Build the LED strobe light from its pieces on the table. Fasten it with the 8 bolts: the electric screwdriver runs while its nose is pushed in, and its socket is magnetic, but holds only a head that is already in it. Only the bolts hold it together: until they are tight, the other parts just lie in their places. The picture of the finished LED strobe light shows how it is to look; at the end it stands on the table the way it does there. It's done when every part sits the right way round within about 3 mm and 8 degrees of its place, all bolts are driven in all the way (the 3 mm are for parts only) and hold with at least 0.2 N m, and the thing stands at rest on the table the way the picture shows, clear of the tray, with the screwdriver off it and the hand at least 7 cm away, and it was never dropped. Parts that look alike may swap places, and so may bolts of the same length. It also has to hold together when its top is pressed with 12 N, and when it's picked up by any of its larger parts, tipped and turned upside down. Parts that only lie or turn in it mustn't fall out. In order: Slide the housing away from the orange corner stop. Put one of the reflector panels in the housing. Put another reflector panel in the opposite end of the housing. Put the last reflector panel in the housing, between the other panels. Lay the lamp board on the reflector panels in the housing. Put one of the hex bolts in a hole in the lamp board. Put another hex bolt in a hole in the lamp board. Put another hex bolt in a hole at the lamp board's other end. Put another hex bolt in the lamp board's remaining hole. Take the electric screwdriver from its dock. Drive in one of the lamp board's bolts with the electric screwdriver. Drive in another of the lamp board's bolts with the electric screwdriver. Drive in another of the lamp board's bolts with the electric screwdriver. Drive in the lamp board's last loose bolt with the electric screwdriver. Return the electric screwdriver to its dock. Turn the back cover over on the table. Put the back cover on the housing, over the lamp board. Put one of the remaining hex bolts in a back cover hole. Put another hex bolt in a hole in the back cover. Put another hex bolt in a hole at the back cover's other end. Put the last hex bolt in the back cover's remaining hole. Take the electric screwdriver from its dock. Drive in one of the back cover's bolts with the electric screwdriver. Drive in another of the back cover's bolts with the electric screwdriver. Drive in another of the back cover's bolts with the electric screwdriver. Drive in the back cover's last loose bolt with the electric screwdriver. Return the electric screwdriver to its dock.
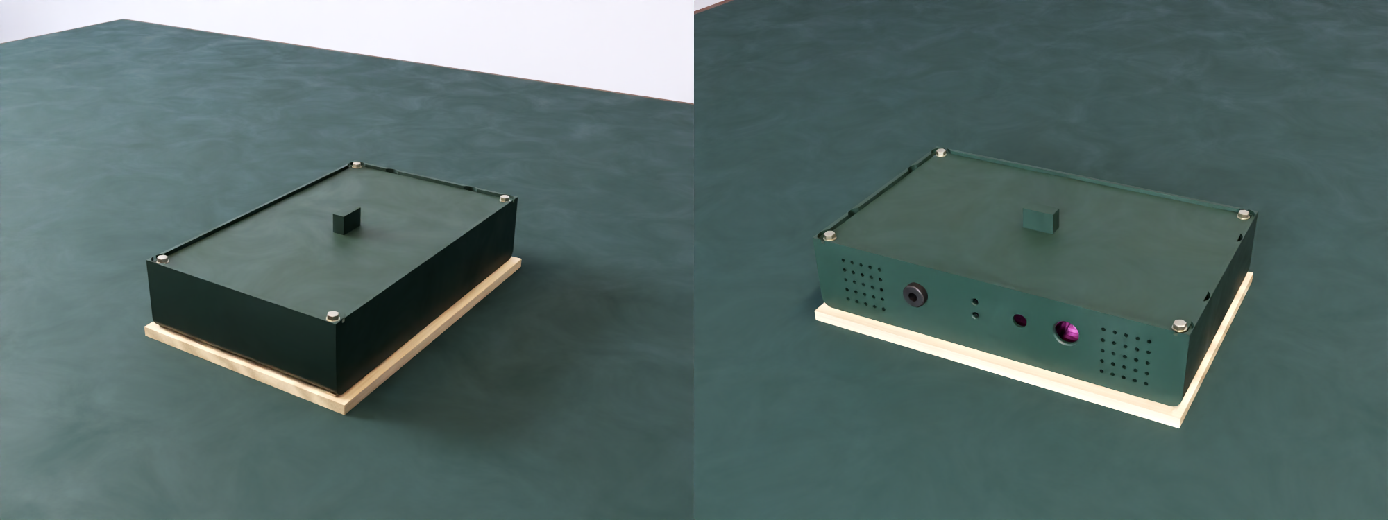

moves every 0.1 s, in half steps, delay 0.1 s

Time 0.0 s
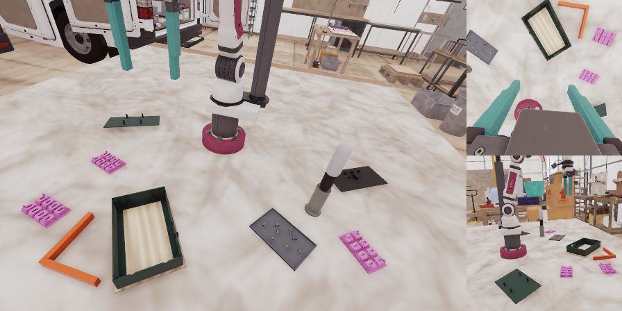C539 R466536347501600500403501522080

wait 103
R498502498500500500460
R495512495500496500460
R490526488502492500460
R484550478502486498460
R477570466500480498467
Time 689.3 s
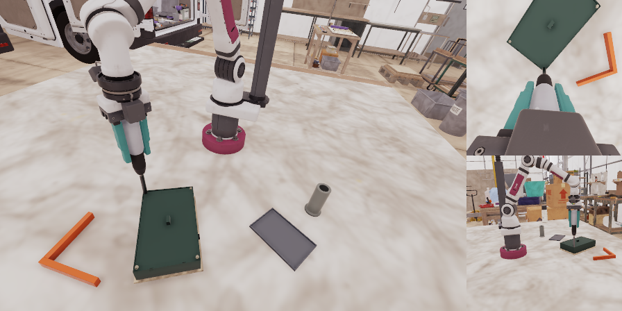C539 R453582345500600501433501426034

hold
hold
hold
hold
hold
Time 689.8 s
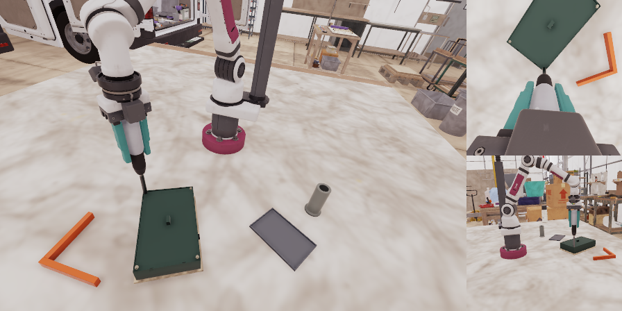C539 R453582345500600501432501427034

hold
hold
hold
hold
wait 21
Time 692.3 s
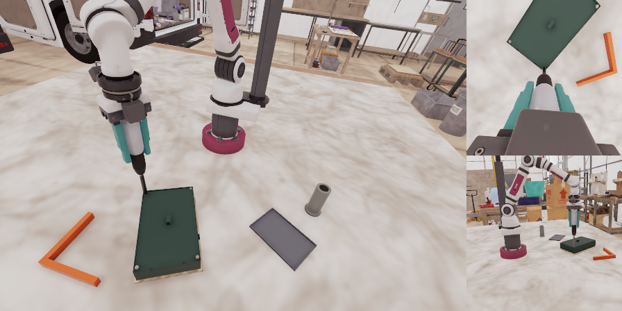C539 R453582345500600501432501427034

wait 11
R500506498
R498498500
R496494499
R498496500
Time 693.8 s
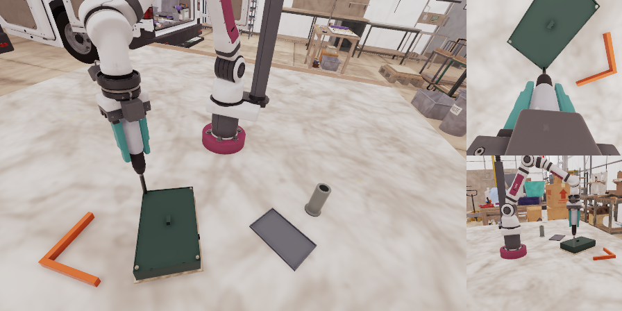C539 R453582345501600501432501427034

R501498496
R503498495502500502500
R508498490505498505500
R515500487506498510500
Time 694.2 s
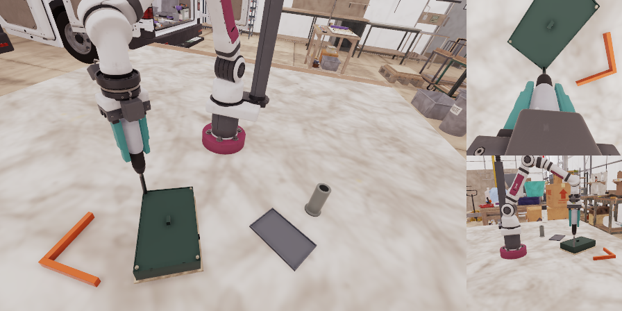C539 R453581344500600502432502427034

R518500483510500512500
R520500482512500513500
R521500480511500515500
R519502480513500515500
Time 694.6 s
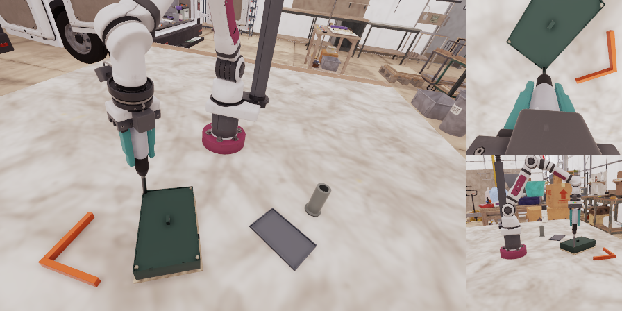C539 R457582341486598513432501426034

R517504479513500515500
R516506481513500515500
R518506482513500515500
R516504485512500513500
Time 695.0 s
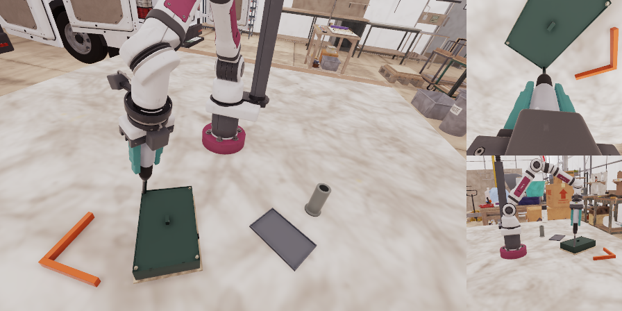C539 R460583338475594524432501427034

R513502488508500508500
R508500493503500505500
R505496497
R507492497502500502500
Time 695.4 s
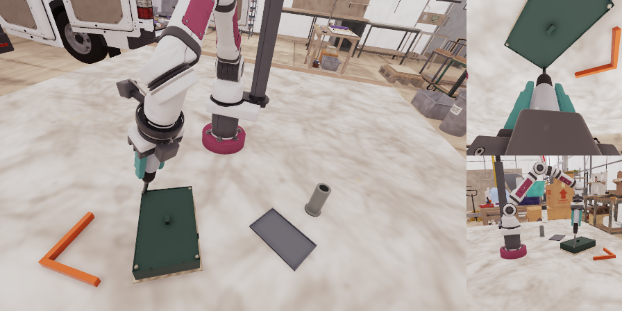C539 R463584335470591528432500427034

R505484495
R503474495498500498500
R500466498
R500462502497500497500
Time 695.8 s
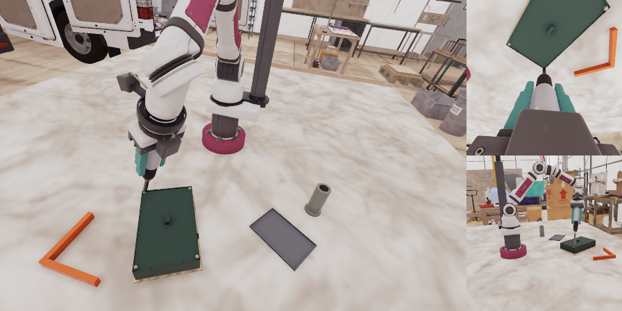C539 R464580335470591528432501427034

R499470504498500498500
R500484502
hold
hold
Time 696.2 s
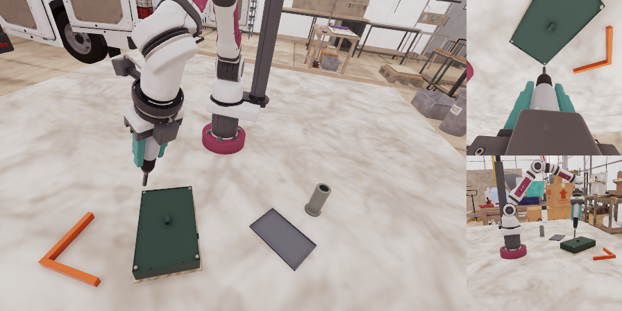C539 R463575335472592527432501427034

hold
hold
hold
hold
